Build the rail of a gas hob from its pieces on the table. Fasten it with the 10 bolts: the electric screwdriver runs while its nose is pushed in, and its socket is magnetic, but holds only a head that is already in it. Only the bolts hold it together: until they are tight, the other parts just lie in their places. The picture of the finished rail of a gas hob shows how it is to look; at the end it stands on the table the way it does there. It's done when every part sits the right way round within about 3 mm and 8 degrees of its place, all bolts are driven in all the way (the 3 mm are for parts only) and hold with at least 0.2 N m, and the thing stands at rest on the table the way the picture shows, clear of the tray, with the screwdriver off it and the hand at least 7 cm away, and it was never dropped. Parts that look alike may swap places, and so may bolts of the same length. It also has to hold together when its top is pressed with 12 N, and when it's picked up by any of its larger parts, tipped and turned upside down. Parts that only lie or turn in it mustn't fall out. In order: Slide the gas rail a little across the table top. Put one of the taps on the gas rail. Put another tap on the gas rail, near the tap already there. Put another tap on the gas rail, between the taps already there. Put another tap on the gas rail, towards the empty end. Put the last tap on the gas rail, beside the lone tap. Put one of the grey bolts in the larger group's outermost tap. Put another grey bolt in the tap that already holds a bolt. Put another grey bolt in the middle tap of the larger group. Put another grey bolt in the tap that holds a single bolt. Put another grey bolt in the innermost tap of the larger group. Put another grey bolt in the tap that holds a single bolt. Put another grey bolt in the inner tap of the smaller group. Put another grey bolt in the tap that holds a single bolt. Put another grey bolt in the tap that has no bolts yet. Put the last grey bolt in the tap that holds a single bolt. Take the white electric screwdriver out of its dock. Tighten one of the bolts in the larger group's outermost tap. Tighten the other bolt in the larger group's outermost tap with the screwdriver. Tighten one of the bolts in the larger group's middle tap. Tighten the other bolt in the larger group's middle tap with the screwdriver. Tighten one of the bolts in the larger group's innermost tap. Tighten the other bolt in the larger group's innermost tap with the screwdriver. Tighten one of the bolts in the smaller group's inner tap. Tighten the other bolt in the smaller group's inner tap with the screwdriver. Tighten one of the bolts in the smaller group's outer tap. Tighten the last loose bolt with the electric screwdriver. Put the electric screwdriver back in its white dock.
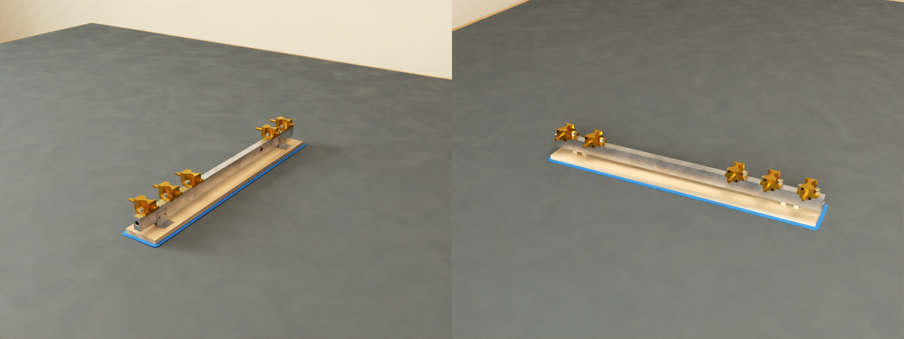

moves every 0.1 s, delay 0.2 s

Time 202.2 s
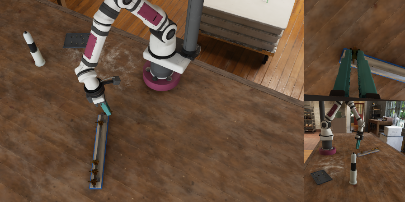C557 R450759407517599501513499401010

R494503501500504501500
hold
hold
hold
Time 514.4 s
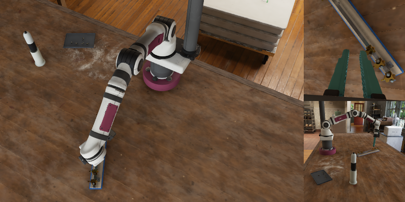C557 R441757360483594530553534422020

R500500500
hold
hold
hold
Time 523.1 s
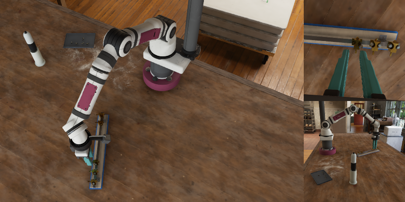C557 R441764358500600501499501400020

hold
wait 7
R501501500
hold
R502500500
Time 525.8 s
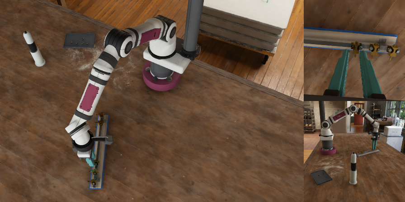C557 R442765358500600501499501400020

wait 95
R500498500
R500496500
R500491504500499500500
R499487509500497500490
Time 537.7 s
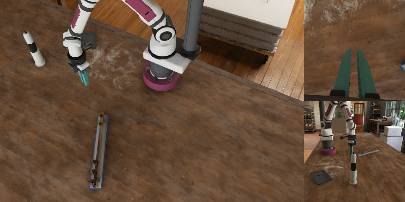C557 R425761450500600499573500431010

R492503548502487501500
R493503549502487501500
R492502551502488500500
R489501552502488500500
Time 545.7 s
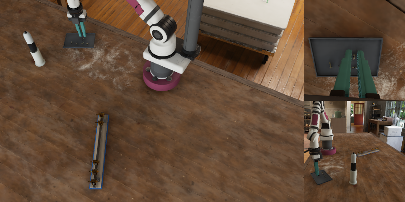C557 R411771525500600500600500493010

R500504500
R500503500
hold
hold
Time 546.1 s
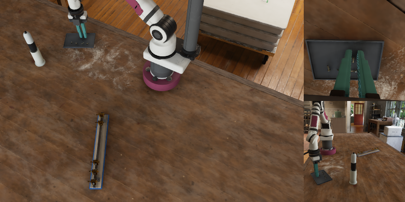C557 R411772525500600499600500493010

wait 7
R500500499
R499500499
hold
R499500500
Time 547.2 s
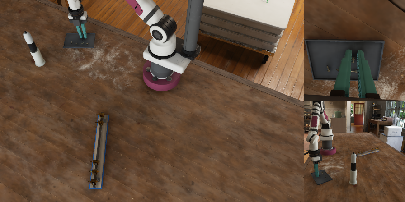C557 R411773525500600499600500493010

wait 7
R501500500
R501500501
hold
hold
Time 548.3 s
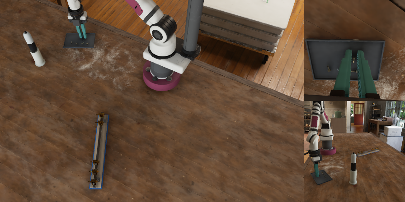C557 R411773525500600499600500493010

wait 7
R500500499
hold
R500500499
hold
hold
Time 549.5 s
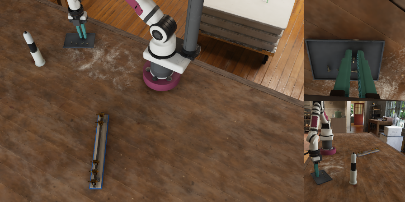C557 R411773524500600499600500493010

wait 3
R500500500500500500497
hold
hold
R500500500500500500497
hold
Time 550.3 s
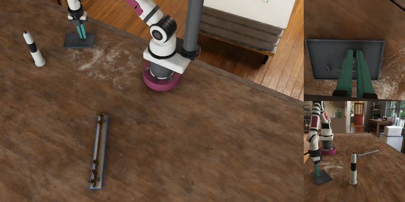C557 R411773524500600499600500493006

hold
R500500500500500500508
hold
hold
hold
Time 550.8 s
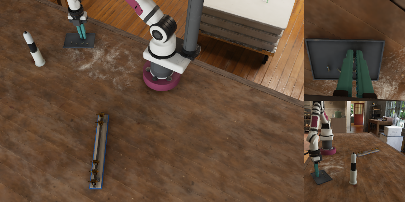C557 R411773524500600499600500493005

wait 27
R500498500
R500496500
R501493497501499499500
R502490493501498498500
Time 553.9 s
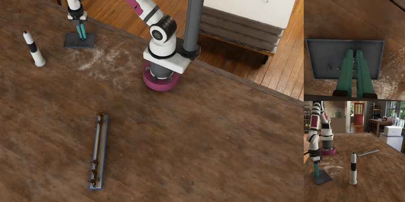C557 R411772524500600499600500493005

R504488485501496495500
R506489475503493491500
R508492465505490488500
R509495458507488487500
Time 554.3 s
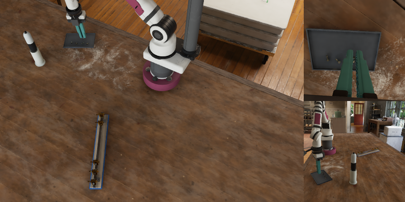C557 R413767518507600503600493499005

R510497453509487487500
R511499451511487488500
R510498451512486490500
R508496451513486491500
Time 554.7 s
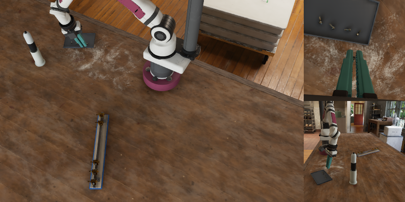C557 R417766498522595521595474516005

R508496452514486493500
R511496453515485496500
R511497452515484498500
R508498452515484500500
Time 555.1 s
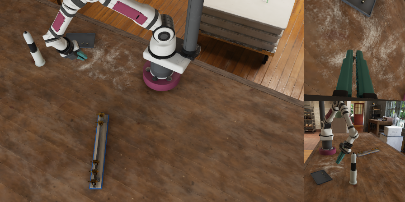C557 R421764477523585547587461529005

R508498453515483502500
R510498454514482504500
R511497454513482506500
R509496454512481508500
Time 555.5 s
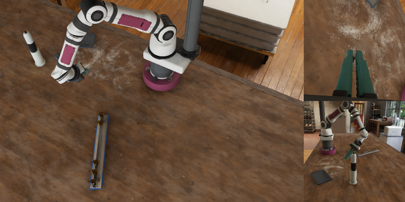C557 R425762454501570571579455543005

R509496454511480509500
R510496453509480510500
R510497452507479512500
R509496451506477513500
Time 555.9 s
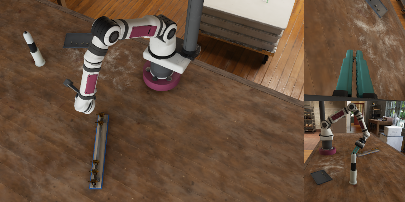C557 R429760436473557577571457556005

R508496451504476513500
R507497453502476513500
R507497454499475513500
R507496454497474513500
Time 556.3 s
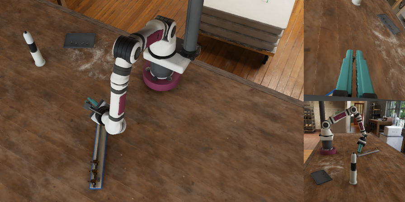C557 R433758415437543565555466576005

R508496454496473513500
R509496453494473511500
R509497453492472509500
R509497453491471508500
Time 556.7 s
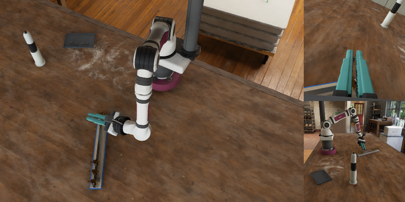C557 R437756395411532532526479594005

R510498453491472507500
R511499454490473505500
R509502461491476502500
R507505472493482500500
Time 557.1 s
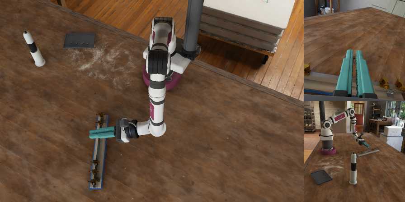C557 R441755374403523489488494599005

R503506483496489500500
R501506492498495500500
R500505498499498500500
hold
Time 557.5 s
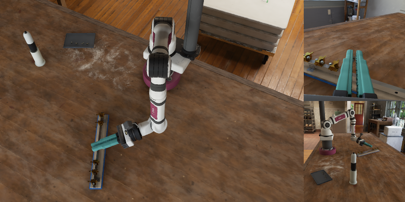C557 R443757366407522471470501595005

R500500500
hold
hold
hold
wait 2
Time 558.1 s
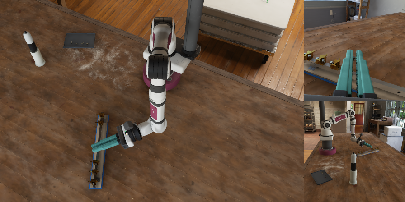C557 R443758366407521470469501595005

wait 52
R500500498
R500501495
R502502491
R505502486
R505503485
R504504488
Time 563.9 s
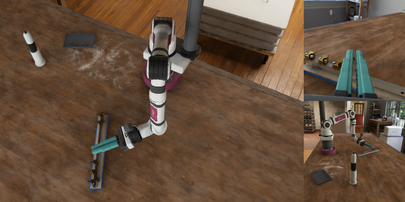C557 R444758363407521470470501595005

R503504492
R502505497
R501505500
R501503500
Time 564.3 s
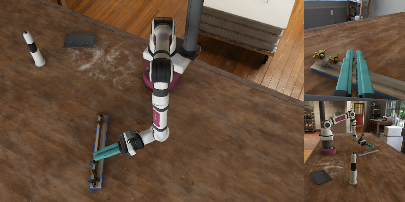C557 R445760358407521470470501595005

R501502500
hold
hold
hold
